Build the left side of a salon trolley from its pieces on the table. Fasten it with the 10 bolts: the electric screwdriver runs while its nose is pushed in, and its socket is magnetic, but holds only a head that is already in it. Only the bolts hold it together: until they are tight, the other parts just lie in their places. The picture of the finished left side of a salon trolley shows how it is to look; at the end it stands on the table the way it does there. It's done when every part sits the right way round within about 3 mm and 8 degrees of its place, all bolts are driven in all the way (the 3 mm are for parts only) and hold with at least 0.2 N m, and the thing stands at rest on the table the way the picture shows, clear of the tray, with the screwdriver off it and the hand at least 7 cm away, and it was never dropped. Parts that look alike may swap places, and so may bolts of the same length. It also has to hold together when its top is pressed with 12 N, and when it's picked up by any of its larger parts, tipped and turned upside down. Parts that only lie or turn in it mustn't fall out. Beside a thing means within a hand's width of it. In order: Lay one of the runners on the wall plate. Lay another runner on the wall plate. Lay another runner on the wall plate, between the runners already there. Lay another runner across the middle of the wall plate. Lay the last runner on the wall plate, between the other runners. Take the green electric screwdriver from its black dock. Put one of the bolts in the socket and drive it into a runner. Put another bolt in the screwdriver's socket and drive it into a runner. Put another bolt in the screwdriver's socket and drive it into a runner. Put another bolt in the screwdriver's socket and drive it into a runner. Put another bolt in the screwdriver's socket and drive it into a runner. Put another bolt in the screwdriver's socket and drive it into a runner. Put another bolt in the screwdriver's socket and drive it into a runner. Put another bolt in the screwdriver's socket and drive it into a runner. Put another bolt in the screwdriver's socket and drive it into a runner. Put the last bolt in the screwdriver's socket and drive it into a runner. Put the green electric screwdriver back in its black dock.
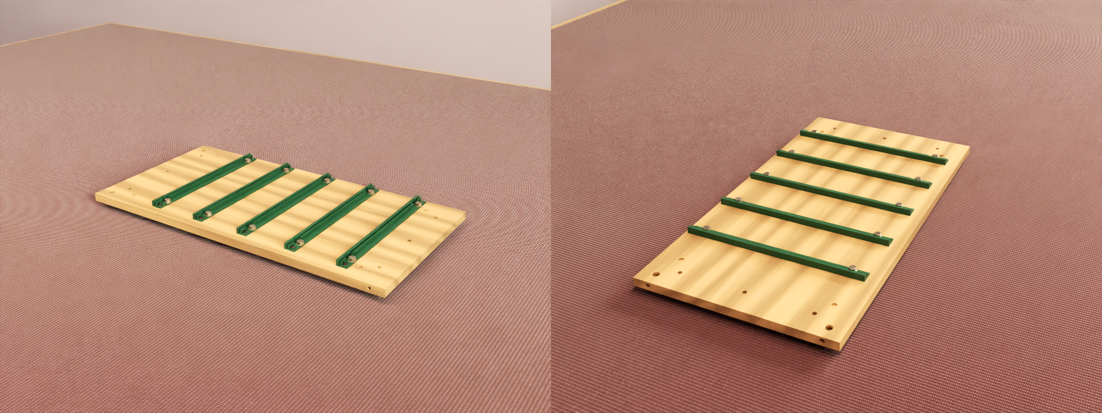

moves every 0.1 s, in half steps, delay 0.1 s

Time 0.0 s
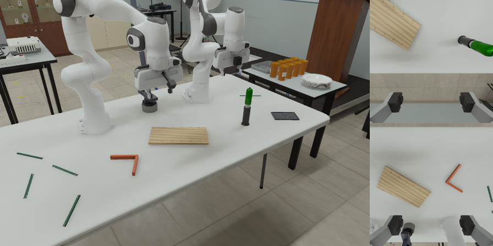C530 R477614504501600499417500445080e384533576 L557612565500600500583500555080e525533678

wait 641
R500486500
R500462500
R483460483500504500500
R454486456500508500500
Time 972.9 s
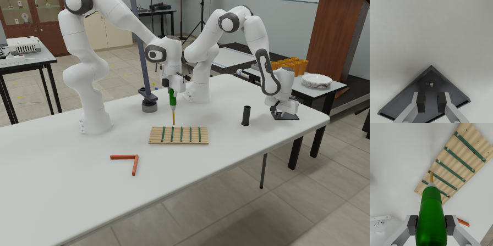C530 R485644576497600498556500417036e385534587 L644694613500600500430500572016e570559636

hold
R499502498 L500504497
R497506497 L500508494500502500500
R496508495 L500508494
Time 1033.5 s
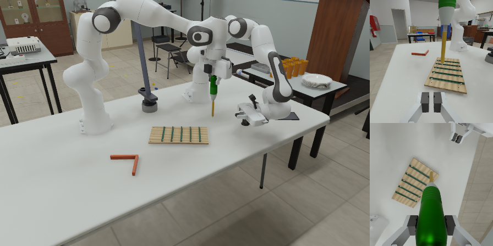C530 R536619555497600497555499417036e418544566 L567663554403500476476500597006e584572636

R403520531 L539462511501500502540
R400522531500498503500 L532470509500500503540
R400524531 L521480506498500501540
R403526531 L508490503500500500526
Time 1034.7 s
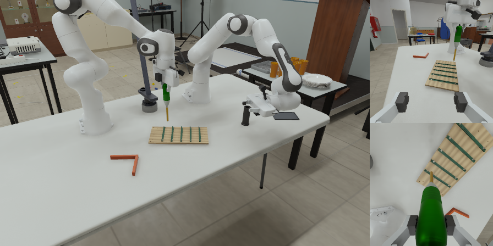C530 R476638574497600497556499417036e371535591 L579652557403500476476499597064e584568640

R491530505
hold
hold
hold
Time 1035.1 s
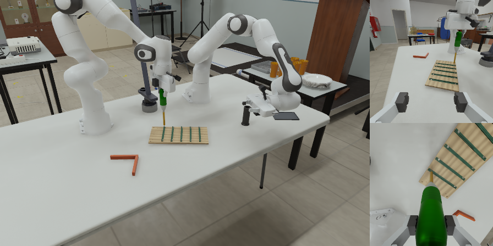C530 R472644575496600497556500417036e372534591 L579652557403500476476499597064e584568640

hold
hold
hold
hold
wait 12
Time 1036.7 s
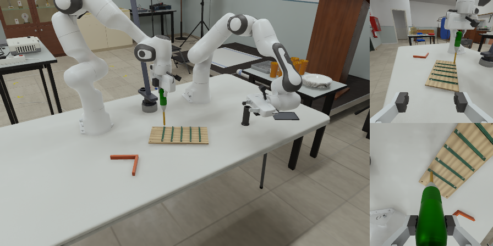C530 R473644575496600497556500417036e372534591 L579652557403500476476499597064e584568640

hold
hold
hold
hold
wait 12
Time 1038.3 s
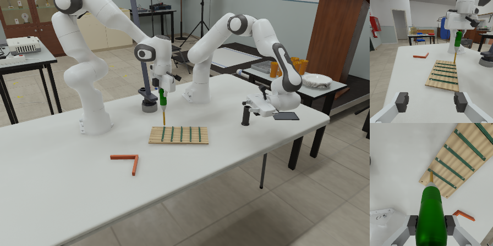C530 R473644575496600497556500417036e372534591 L579652557403500476476499597064e584568640

hold
hold
hold
hold
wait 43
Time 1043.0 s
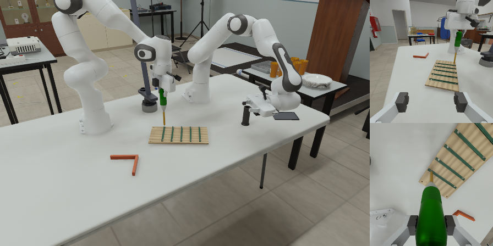C530 R473644575496600497556500417036e372534591 L579652557403500476476499597064e584568640

hold
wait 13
R500502500
R501508502
R503510503
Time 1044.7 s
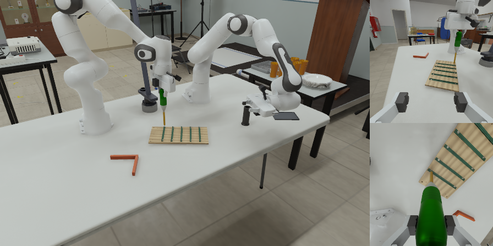C530 R473644575496600497556500417036e372534590 L579652557403500476476499597064e584568640

R503508503
R501506502
R500506500
R500506500
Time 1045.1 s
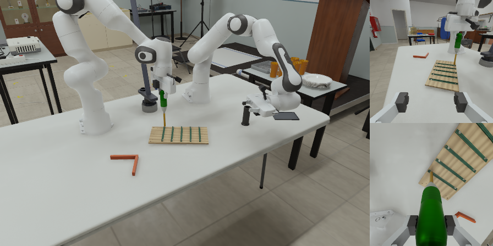C530 R473646575496600497556500417036e374534590 L579652557403500476476499597064e584568640

R500504500
R500504500
R500504500
R500504500
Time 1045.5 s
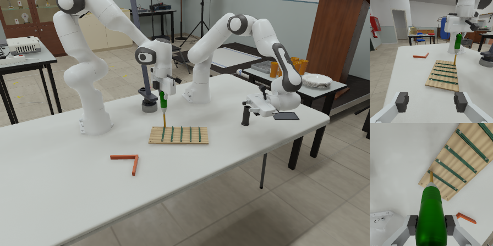C530 R473648575496600497556500417036e375534589 L579652557403500476476499597064e584568640

hold
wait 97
R500502500
R500504500
R498506501
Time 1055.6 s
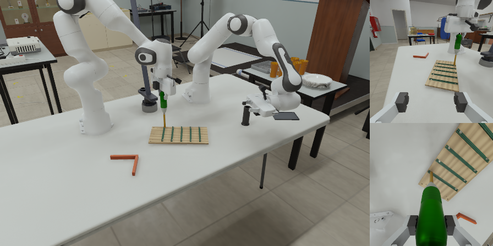C530 R473648575496600497556500417036e375534589 L579652557403500476476499597064e584568640

R498508501
hold
R499506498
R499506498
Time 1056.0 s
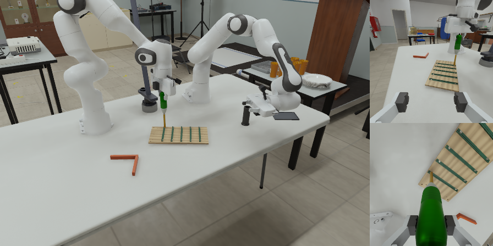C530 R473649576496600497556499417036e376534589 L579652557403500476476499597064e584568640

hold
R498506501
hold
hold
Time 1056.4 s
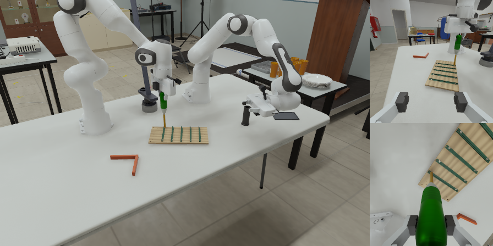C530 R473649576496600497556500417036e376534589 L579652557403500476476499597064e584568640

hold
hold
R500506500
hold
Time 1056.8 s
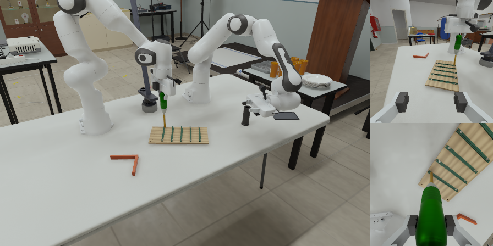C530 R473649576496600497556500417036e376534589 L579652557403500476476499597064e584568640

hold
R497506500
hold
hold
